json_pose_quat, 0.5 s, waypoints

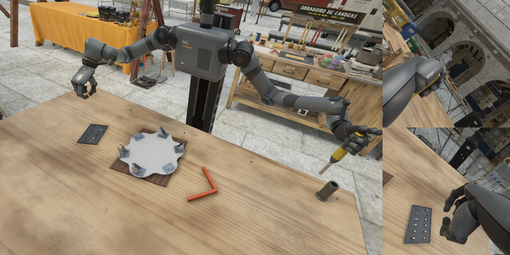R 561 -329 207, 0 1 -100, 100 0 0, 2, tips 17 33 108, 25 60 109, 6 44 75, -13 40 67. L 417 675 347, 82 -56 11, -55 -83 -8, 0, tips 69 -94 79, 25 -50 81, 6 -46 78, -13 -43 74. Camera 1036 405 690, -72 -30 -63, -46 88 11
{"right": {"position": [0.561, -0.329, 0.207], "rotation": [0.003, -0.708, -0.706, -0.003], "gripper": 0.002, "thumb": [0.017, 0.033, 0.108], "index": [0.025, 0.060, 0.109], "middle": [0.006, 0.044, 0.075], "ring": [-0.013, 0.040, 0.067]}, "left": {"position": [0.417, 0.675, 0.347], "rotation": [0.190, 0.628, -0.224, 0.721], "gripper": 0.000, "thumb": [0.069, -0.094, 0.079], "index": [0.025, -0.050, 0.081], "middle": [0.006, -0.046, 0.078], "ring": [-0.013, -0.043, 0.074]}}

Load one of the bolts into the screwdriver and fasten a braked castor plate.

{"right": {"position": [0.561, -0.329, 0.206], "thumb": [0.017, 0.033, 0.107], "index": [0.025, 0.059, 0.109]}, "left": {"position": [0.464, 0.485, 0.346], "rotation": [0.323, 0.569, -0.341, 0.675], "thumb": [0.067, -0.095, 0.079], "index": [0.025, -0.048, 0.077], "middle": [0.006, -0.045, 0.072], "ring": [-0.013, -0.043, 0.071]}}
